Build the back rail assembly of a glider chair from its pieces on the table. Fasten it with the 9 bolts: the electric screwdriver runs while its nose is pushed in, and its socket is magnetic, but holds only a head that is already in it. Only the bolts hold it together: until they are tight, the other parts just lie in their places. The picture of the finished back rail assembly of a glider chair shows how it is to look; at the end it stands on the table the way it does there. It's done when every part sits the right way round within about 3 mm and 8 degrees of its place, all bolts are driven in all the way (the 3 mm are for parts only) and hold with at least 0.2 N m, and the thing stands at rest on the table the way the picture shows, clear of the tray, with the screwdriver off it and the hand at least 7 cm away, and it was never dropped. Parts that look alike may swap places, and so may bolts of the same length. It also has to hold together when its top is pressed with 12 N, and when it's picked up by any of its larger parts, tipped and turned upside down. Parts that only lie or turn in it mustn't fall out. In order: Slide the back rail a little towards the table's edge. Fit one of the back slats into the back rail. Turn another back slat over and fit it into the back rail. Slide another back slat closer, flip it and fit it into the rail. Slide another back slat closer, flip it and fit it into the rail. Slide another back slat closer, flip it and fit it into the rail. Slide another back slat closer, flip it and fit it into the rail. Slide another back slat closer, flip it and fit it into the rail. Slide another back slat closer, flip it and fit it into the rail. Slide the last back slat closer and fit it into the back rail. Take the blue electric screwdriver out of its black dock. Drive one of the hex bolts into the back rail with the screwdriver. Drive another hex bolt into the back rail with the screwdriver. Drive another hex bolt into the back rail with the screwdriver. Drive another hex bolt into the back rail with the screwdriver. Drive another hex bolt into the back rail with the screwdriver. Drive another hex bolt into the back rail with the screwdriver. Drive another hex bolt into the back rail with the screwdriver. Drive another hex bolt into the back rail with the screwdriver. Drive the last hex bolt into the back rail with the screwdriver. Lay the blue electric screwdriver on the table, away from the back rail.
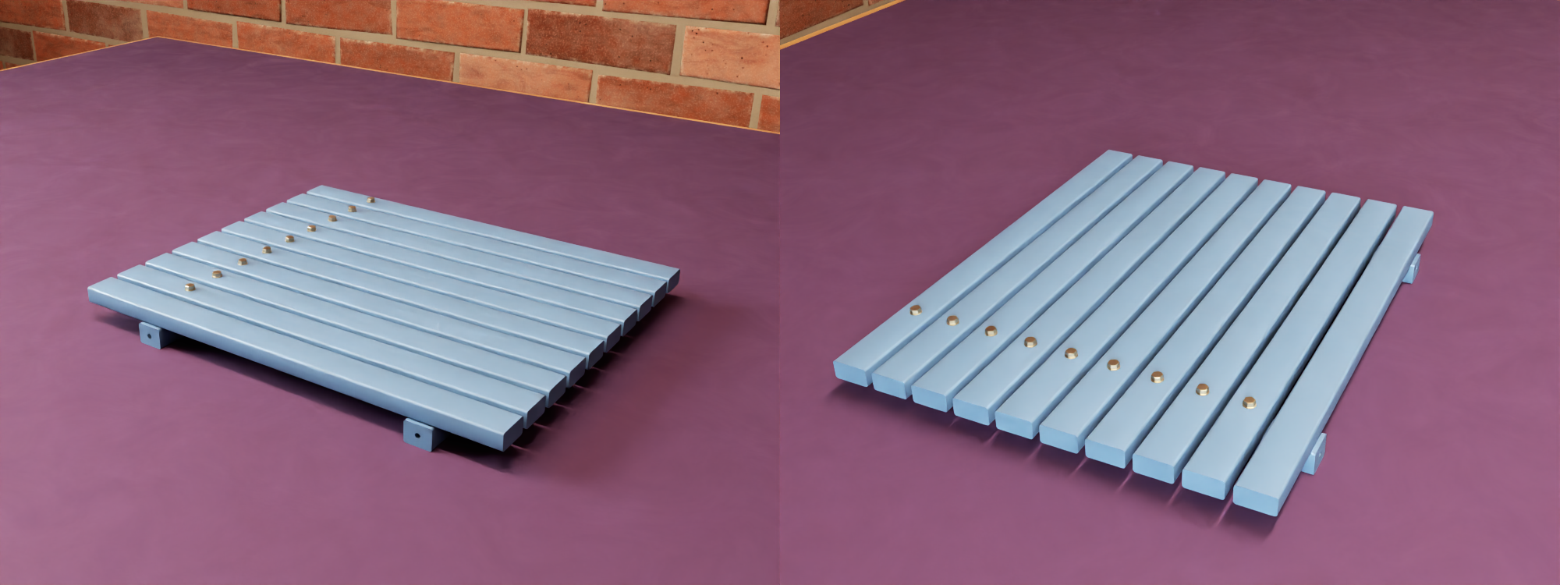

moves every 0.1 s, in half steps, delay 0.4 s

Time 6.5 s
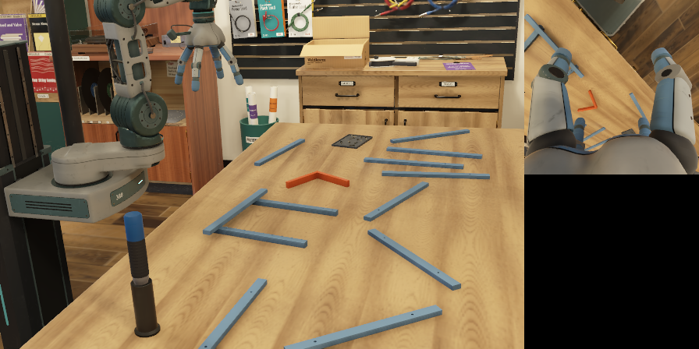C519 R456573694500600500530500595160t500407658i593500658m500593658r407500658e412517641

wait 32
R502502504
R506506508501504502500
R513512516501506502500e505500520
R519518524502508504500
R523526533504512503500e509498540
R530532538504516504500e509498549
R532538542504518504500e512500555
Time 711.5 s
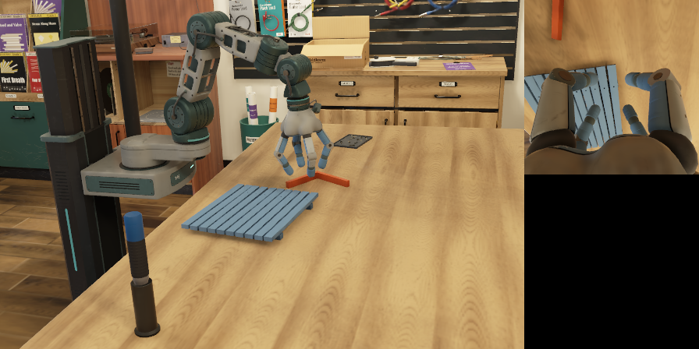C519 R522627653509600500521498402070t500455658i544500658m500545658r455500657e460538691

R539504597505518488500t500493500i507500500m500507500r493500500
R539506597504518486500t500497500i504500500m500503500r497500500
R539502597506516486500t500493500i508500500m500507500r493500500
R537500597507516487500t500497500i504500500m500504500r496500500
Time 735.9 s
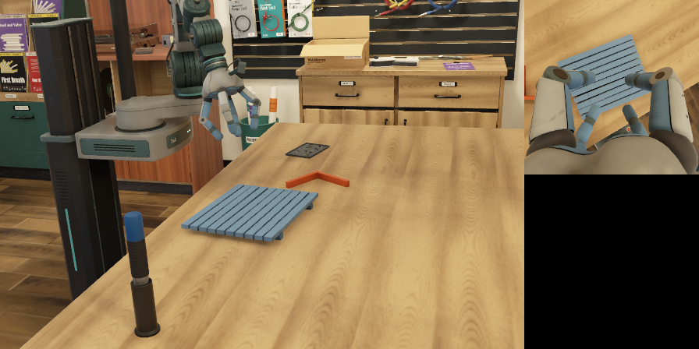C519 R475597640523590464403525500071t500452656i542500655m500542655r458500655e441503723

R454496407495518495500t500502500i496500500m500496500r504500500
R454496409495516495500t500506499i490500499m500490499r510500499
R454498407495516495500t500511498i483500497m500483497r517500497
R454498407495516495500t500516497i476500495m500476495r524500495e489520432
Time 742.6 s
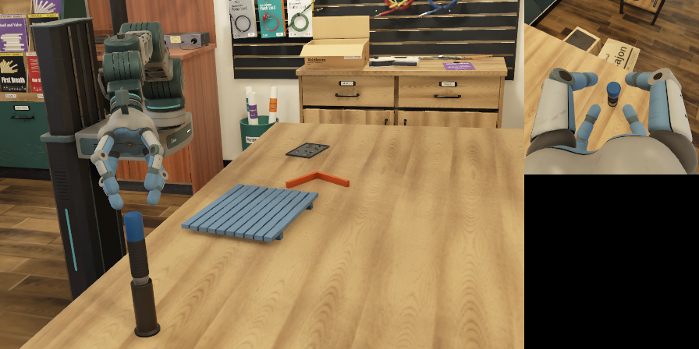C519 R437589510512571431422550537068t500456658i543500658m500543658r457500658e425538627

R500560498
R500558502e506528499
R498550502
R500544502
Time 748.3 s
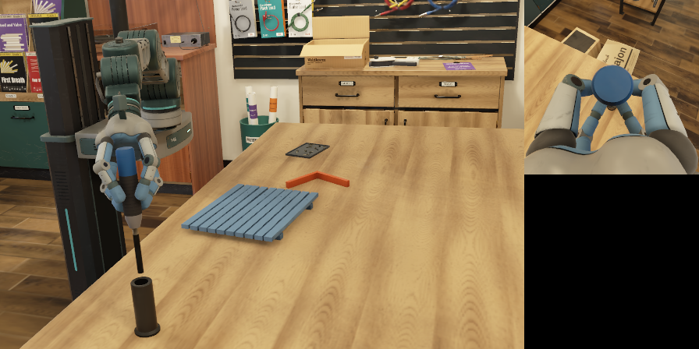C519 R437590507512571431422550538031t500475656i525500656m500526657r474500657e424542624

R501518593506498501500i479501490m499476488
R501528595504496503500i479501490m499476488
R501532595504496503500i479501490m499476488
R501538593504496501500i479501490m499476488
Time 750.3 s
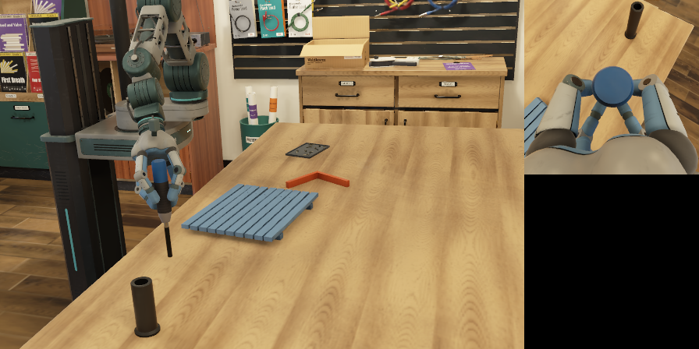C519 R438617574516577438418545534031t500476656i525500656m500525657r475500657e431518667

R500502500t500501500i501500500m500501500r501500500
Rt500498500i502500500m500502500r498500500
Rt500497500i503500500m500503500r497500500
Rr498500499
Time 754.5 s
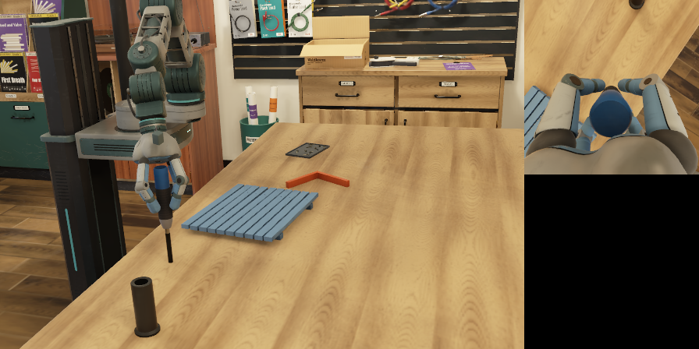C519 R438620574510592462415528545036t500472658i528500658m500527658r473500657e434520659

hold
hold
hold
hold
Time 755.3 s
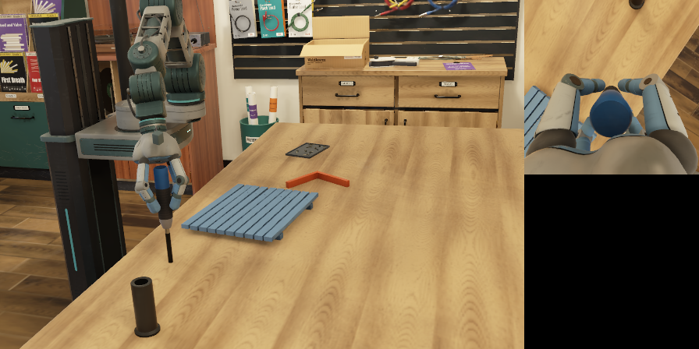C519 R438620574510592462415528545036t500472658i528500658m500527658r473500657e434520659

hold
hold
hold
hold
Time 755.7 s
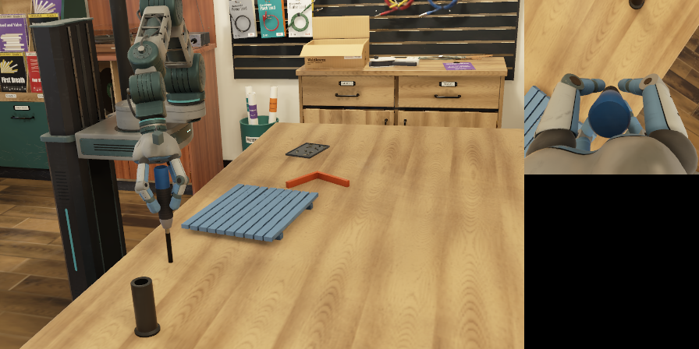C519 R438620574510592462415528545036t500472658i528500658m500527658r473500657e434520659

hold
hold
hold
hold
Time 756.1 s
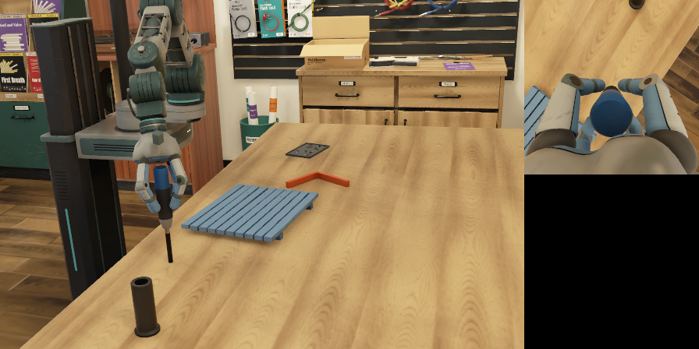C519 R438620574510592462415528545036t500472658i528500658m500527658r472500657e434520659

hold
hold
hold
hold
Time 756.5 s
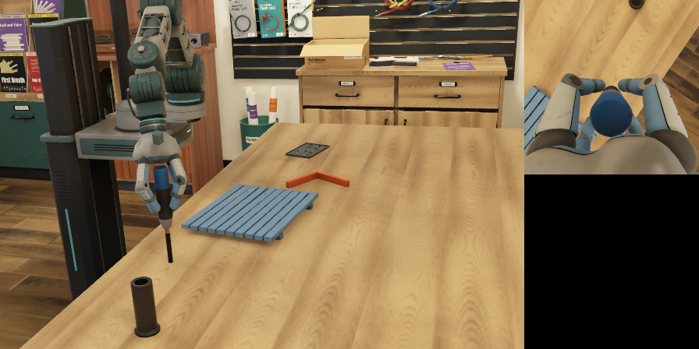C519 R438620574510592462415528545036t500472658i528500658m500527658r472500657e434520659

hold
hold
hold
hold
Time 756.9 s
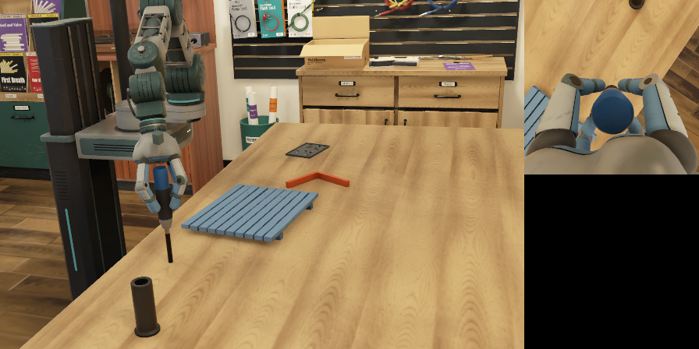C519 R438620574510592462415528545036t500472658i528500658m500527658r472500657e434520659

hold
hold
hold
hold
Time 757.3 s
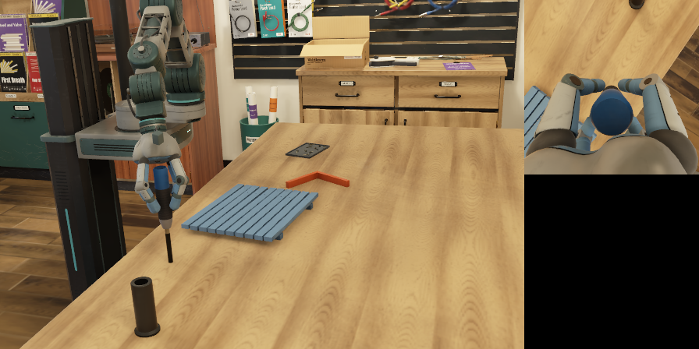C519 R438620574510592462415528545036t500472658i528500658m500527658r472500657e434520659

hold
hold
hold
hold
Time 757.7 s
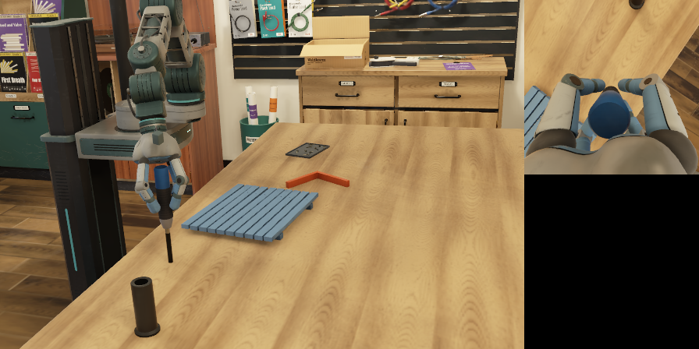C519 R438620574510592462415528545036t500472657i528500658m500527658r472500657e434520659

hold
hold
hold
hold
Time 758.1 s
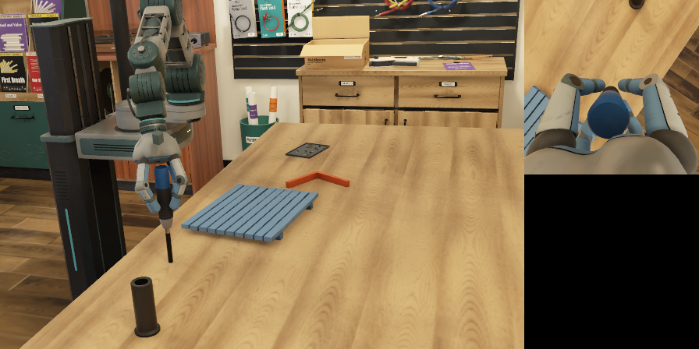C519 R438620574510592462415528545036t500472658i528500658m500527658r472500657e434520659

R500500500504500501500
R500500500510500501500
R500502498516500504500
R501502496519500507500
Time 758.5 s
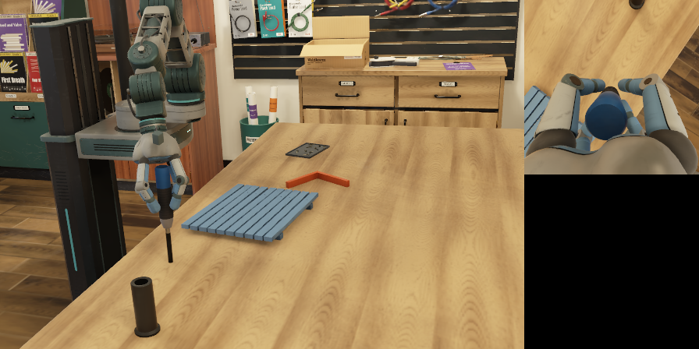C519 R438620574510592462415528545036t500472658i528500658m500527658r472500657e434520659

R503502496523500507500i499500500
R501502494527500508500
R501502494527500506500
R501504496525500506500
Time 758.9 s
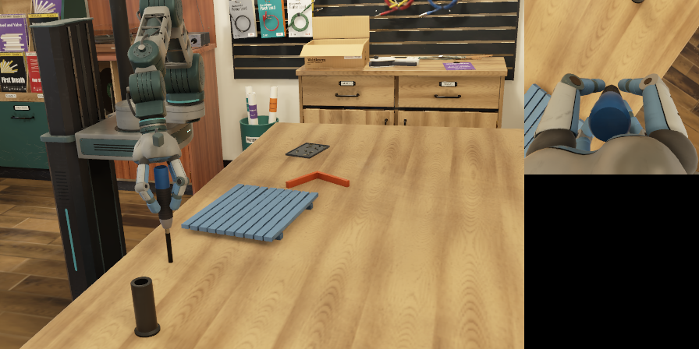C519 R438620574508594468415524546036t500472658i528500658m500527658r472500657e434521657

R500504498523500505500
R503502496520500505500
R501502496514500504500
hold
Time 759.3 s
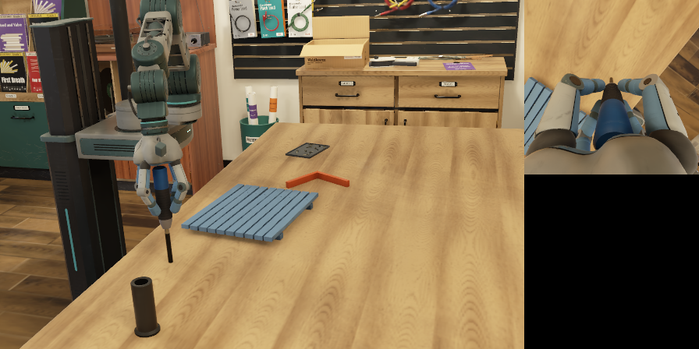C519 R438620573504599486414510549036t500472657i527500658m500528658r472500657e435525648

hold
hold
hold
hold
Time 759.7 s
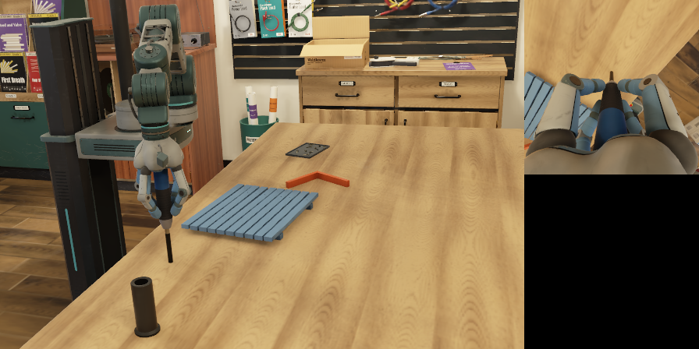C519 R438621573500600500414500550036t500472657i527500658m500528658r472500657e435530641

hold
hold
hold
Rt500501500i498500500m500499500r501500500
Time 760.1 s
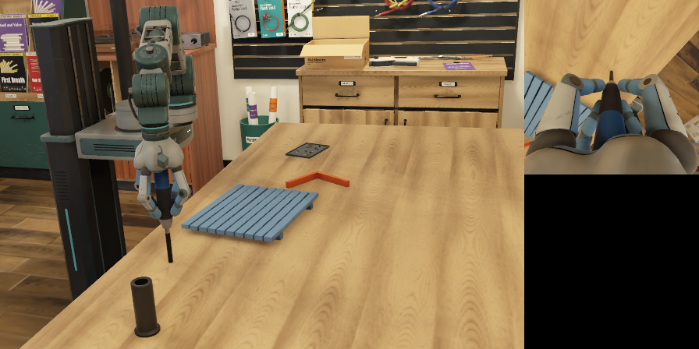C519 R438621573500600500414500550036t500472657i527500658m500528658r472500657e435530640

Rt500503499i495500498m500496499r504500499
Rt500506498i490500497m500491497r509500497
R502500498t500510496i485500493m500485494r515500494
Rt500514494i479500490m500479490r521500490
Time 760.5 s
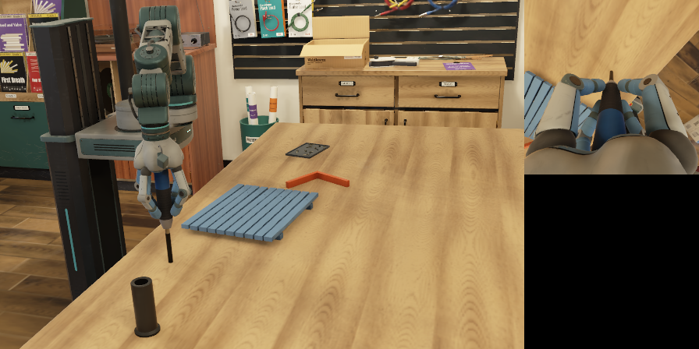C519 R438621573500600500414500550036t500472658i527500658m500528658r472500657e435530640

Rt500512494
Rt500511495i482500491m500483492r518500491
Rt500510496i484500492m500485493r517500492
Rt500509496i485500492m500486493r516500492
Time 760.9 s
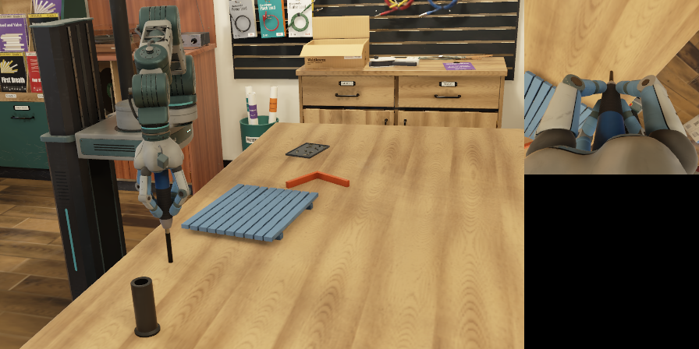C519 R438621573500600500414500550028t500476656i523500657m500523656r476500657e435530640

Ri485500493r515500493
Rt500508496i486500493m500487494
hold
Rt500509496i484500492m500485493r516500492
Rt500517492i474500485m500475486r527500485
Rt500522489i467500479m500468480r534500479
Rt500522488m500468479r534500478
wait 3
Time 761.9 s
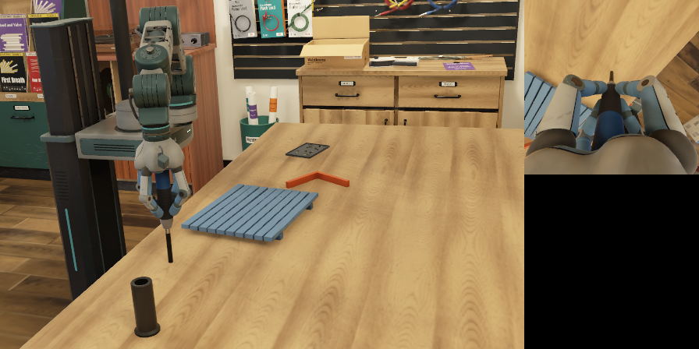C519 R438621573500600500414500550026t500477656i522500656m500522656r477500656e435530640

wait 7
Rr534499478
Rr534499478
Ri467499479r534499478
Ri467499479r534499478
Ri467499479r534499478
Ri468499479r534499478
Ri468499479r534499478
Ri468499479r534499478
Ri467499479r534499478
Ri467499479r534499478
Ri467499479m499469480r534499478
Ri468499479m499469480r534499478
Ri468499479m499469480r534499478
Ri467499479m499469480r534499478
Ri467499479m499469480r534499478
Ri467499479m499469480r534499478
Ri467499479m499469480r534499478
Ri467499479m499469480r534499478
Ri467499479m499469480r534499478
Ri467499479m499469480r534499478
Ri467499479m499469480r534499478
Ri467499479m499469480r534499478
Ri467499479m499469480r534499478
Rt500521489i467499479m499469480r534499478
Ri467499479m499469480r534499478
Ri467499479m499469480r534499478 E501500
Ri467499479m499469480r534499478 E512504
Ri467499479m499469480r534499478 E537511
Ri467499479m499469480r534499478 E569520
Ri467498478m499469480r534498477 E601529
Ri467498478m499469480r534498477 E625536
Ri467498478m499469480r534498477 E639540
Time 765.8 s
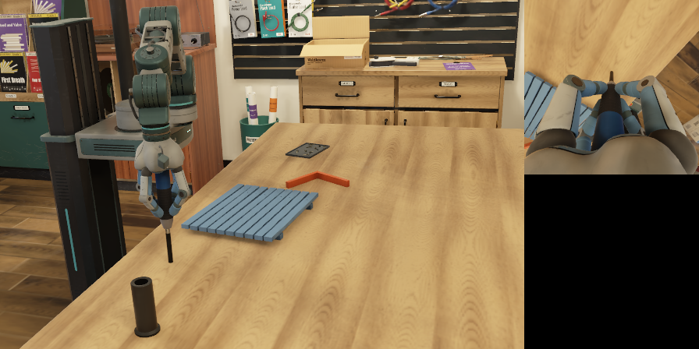C519 R438621573500600500414500550025t500477656i521500656m500521656r477500656e435530640

Ri467498478m499469480r534498477 E641541
Ri467498478m499469480r534498477 E630538
Ri467498478m499469480r534498477 E608531
Ri467498478m499469480r534498477 E576522
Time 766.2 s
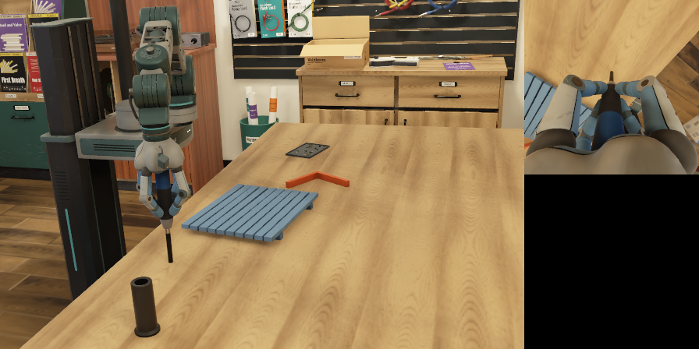C519 R438621573500600500414500550025t500477656i521500656m500521656r477500656e435530640

Ri467498478m499469480r534498477
Ri467498478m499469480r534498477
Ri467498478m499469480r534498477
Ri467498478m499469480r534498477
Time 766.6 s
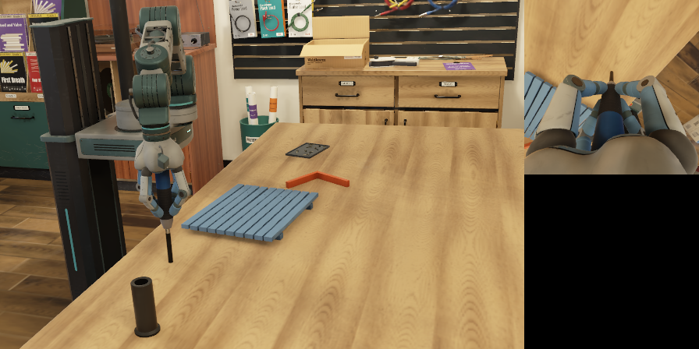C519 R438621573500600500414500550025t500477656i521500656m500521656r477500656e435530640

Ri467498478m499469480r534498477
Ri467498478m499469480r534498477
Ri467498478m499469480r534498477
Ri467498478m499469480r534498477
Ri467498478m499469480r534498477
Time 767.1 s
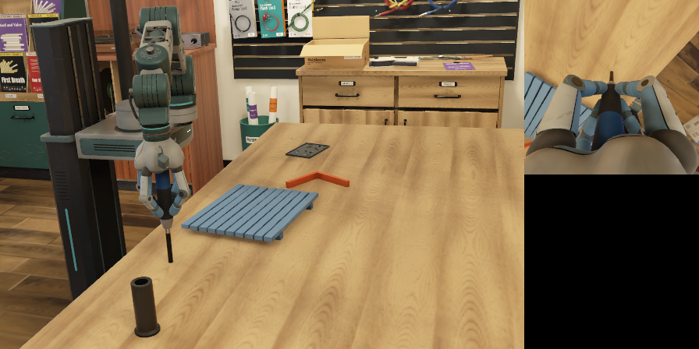C519 R438621573500600500414500550025t500477656i521500656m500521656r477500656e435530640

Ri467498478m499469480r534498477
Ri467498478m499469480r534498477
Ri467498478m499469480r534498477
Ri467498478m498469480r534498477
Ri467498478m498469480r534498477
Ri467498478m498469480r534498477
Ri467498478m498469480r534498477
Ri467498478m498469480r534498477
Ri467498478m498469480r534498477
Ri467498478m498469480r534498477
Ri467498478m498469480r534498477
Ri467498478m498469480r534498477
Ri467498478m498469480r534498477
Ri467498478m498469480r534498477
Ri467498478m498469480r534498477
Ri467498478m498469480r534498477
Ri467498478m498469480r534498477
Ri467498478m498469480r534498477
Ri467498478m498469480r535498477
Ri467497478m498469480r535498477
Ri467497478m498469480r535498477
Ri467497479m498469481r535497477
Ri467497479m498469481r535497477
Ri467497479m498469481r535497477
Ri467497478m498469481r535497477
Ri467497478m498469481r535497477
Ri467497479m498469481r535497477
Ri467497479m498470481r535497477
Ri467497479m498470481r535497477
R500496500i467497479m498470481r535497477
R500494500i467497479m498470481r535497477
R500488500i467497479m498470481r535497477
R500478500i467497479m498470481r535497477
R500468500i467497479m498470481r535497477
R500458500i467497479m498470481r535497477
R501458502500498500500i467497479m498470481r535497477
R504472513502494499500i467497479m498470481r535497477
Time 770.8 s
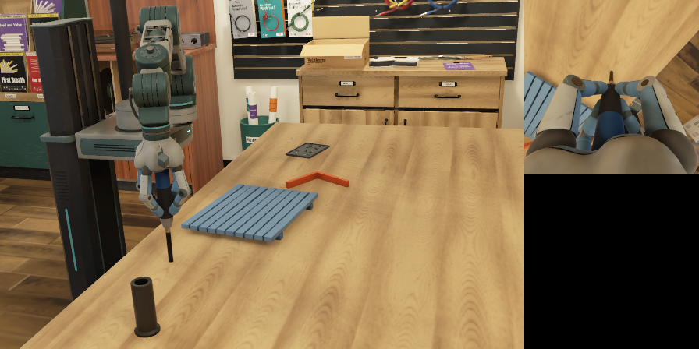C519 R438620573500600500414500550025t500477656i521500656m500521656r477500656e435530640

R510488524500488500500i467497479m498470481r535497477
R519494538501480502500i467497478m498470481r535497476
R523490551501474502500i467497478m498470481r535497476
R529488562500466500500i467497478m498470481r535497476
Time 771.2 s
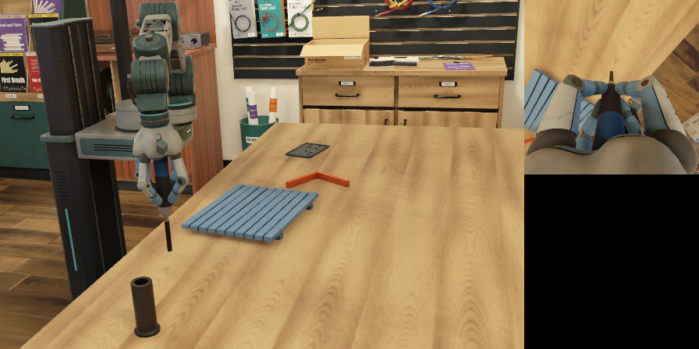C519 R438613573500600500413500550025t500477656i521500656m500521656r477500656e435527642

R532486574500460500500i467497478m498470481r535497476
R540486584502454499500i467497478m498470481r535497476
R542486591502450499500i467497478m498470481r535497476
R543486595501448502500i467497478m498470481r535497476
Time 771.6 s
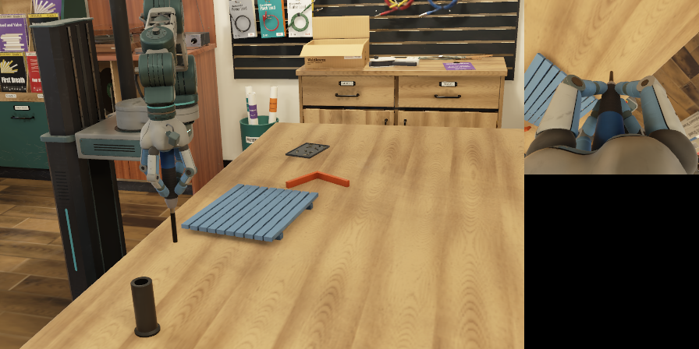C519 R442611580499600500407499538025t500477656i521500656m500521656r477500656e437523649

R543484595501448502500i467497478m498470481r535497476
R543486595502450499500i467497478m498470481r535497476
R542486596502450499500i467497478m498470481r535497476
R542488596503448501500i467497478m498470481r535497476
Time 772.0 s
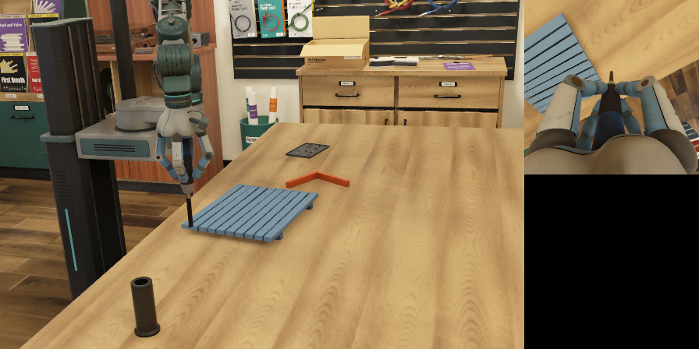C519 R449609597500600500400500506025t500477656i521500656m500521656r477500656e441515663

R545488595503448501500i467497478m498470481r535497476
R545488595502448499500i468497478m498470481r535497476
R545488595500448500500i468497478m498470481r535497476
R544488597500448500500i468497478m498470481r535497476
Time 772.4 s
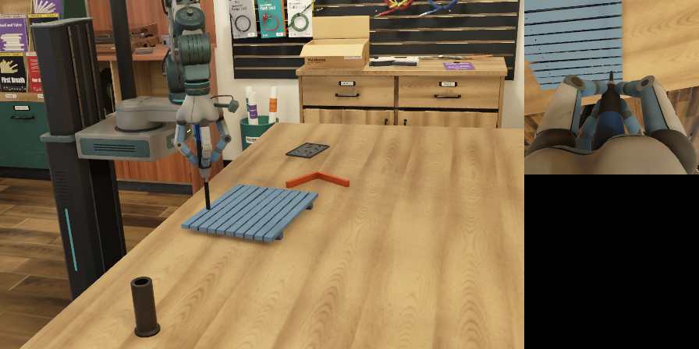C519 R458606617500600500405500469025t500477656i521500656m500521656r477500656e445509681

R545490595503448501500i468497478m498470481r535497476
R543488595503448501500i468497478m498470481r535497476
R543488595502450499500i468497478m498470481r535497476
R546488597500450500500i468497478m498470481r535497476
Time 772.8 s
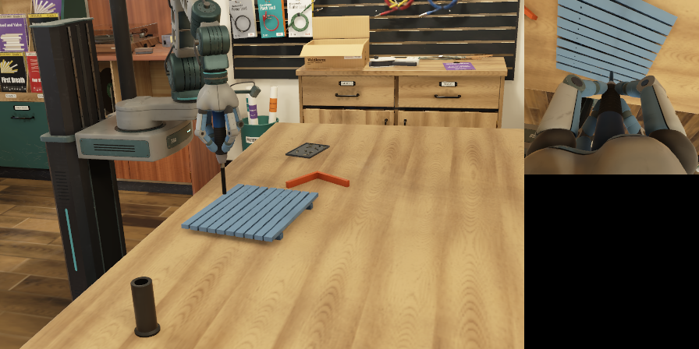C519 R468604638500600499424499435025t500477656i521500656m500521656r477500656e446505698

R545488595500448500500i468497478m498470481r535497476e491498562
R543488595502448499500i468497478m498470481r535497476
R542488596502448499500i468497478m498470481r535497476
R543490593502448499500i468497478m498470481r535497476
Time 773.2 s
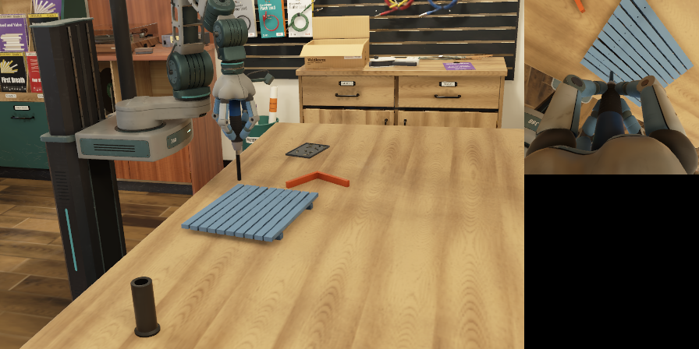C519 R477602658499600500454499411025t500477656i521500656m500521656r477500656e445503713

R545490593500448500500i468497478m498470481r535497476
R543490595500448500500i468497479m498471482r535497476
R542488596500448500500i468497479m498471482r535497476
R543488595503448501500i468497479m498471482r535497476
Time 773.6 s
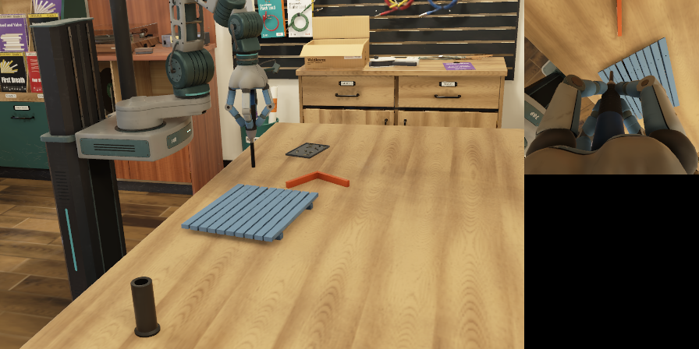C519 R486600678500600499490499400025t500477656i521500656m500521656r477500656e442503725

R545488595502448499500i468497479m498471482r535497476
R545490595502448499500i468497479m498471482r535497476
R543490593500448500500t500521488i468497479m498471482r535497476
R543492593500448500500i468497479m498471482r535497476
